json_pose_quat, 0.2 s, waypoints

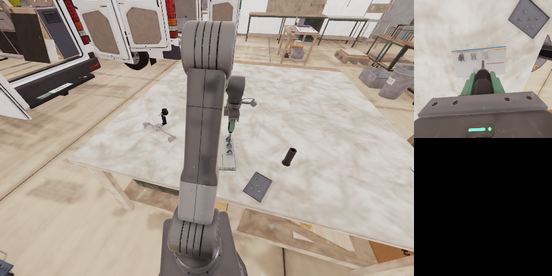R 529 -220 222, 0 -1 -100, -98 18 0, 32. Base. Camera -86 -12 736, 73 -10 -68, -13 -99 0
{"arm": {"position": [0.529, -0.220, 0.222], "rotation": [0.002, 0.642, -0.767, 0.003], "gripper": 0.032}, "base": [0.000, 0.000, 0.000]}

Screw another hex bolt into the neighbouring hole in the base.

{"arm": {"position": [0.544, -0.232, 0.238], "gripper": 0.023}}
